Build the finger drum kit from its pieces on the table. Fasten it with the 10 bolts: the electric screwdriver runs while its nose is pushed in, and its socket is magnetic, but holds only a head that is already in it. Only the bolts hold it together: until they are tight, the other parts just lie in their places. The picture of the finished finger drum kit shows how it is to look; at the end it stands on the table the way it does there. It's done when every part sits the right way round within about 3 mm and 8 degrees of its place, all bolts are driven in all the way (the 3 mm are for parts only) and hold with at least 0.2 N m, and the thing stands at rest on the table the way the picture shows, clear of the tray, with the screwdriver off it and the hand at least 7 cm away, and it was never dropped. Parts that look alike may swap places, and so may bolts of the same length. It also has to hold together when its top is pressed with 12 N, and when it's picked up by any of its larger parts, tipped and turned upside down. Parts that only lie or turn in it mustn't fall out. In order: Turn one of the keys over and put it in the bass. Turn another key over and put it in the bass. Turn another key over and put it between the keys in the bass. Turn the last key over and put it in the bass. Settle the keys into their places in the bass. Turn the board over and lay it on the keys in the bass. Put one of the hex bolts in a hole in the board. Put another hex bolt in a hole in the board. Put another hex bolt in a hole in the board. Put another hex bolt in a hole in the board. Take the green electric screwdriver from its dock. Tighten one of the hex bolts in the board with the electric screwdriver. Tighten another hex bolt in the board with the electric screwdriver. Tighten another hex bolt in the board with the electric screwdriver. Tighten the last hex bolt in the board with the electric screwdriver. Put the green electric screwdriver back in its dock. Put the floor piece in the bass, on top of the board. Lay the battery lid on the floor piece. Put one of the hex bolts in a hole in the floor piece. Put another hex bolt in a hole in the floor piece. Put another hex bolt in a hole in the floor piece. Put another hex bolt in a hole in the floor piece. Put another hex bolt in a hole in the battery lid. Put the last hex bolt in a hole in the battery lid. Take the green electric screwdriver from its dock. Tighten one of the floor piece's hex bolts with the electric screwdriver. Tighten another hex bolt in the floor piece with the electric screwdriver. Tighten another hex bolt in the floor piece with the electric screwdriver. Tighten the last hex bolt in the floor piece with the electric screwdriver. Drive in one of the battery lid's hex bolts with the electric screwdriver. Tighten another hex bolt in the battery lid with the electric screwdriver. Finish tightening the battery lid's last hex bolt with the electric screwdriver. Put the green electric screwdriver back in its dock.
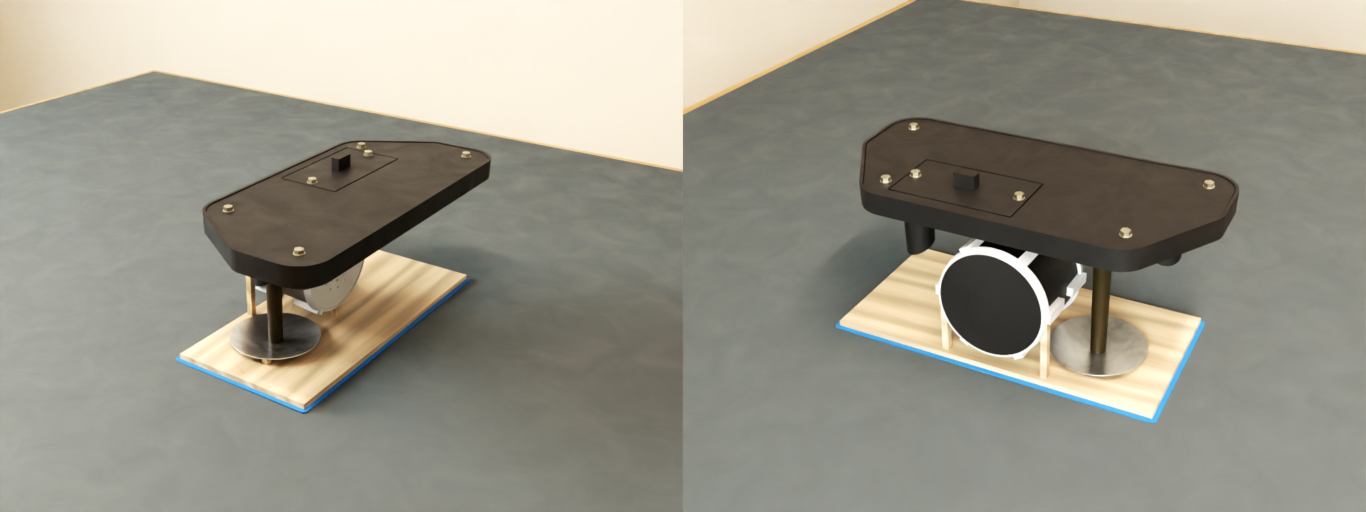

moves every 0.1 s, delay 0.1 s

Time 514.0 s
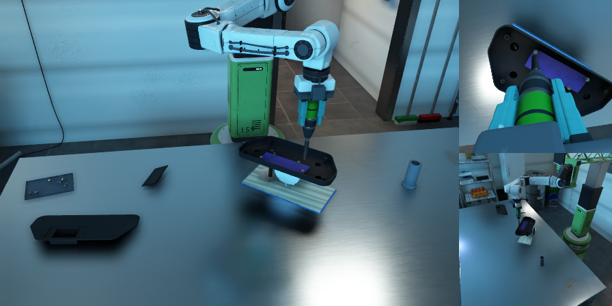C533 R557640495500600500401500487036e485588535

R500501500
hold
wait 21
R500500500
R500504501500500499500
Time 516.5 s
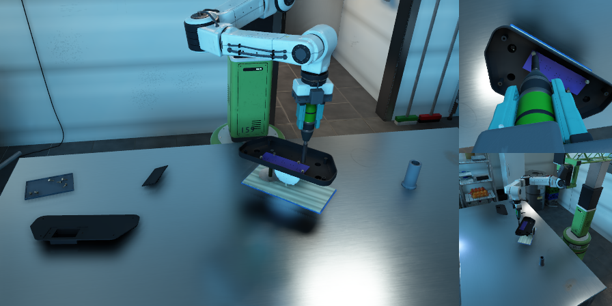C533 R557641495500600500401500487036e485588535

R501509502
R501512503
R501512502
R501510502
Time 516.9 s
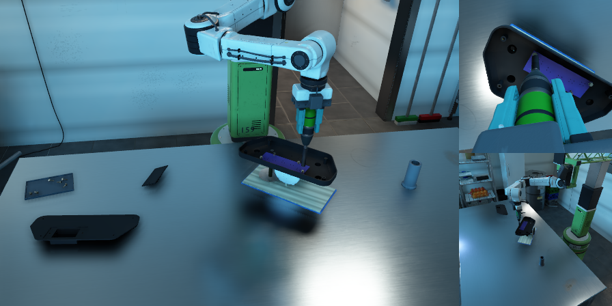C533 R557646496501600500401501487036e485591536

R500507501
R500504501
hold
R500499500
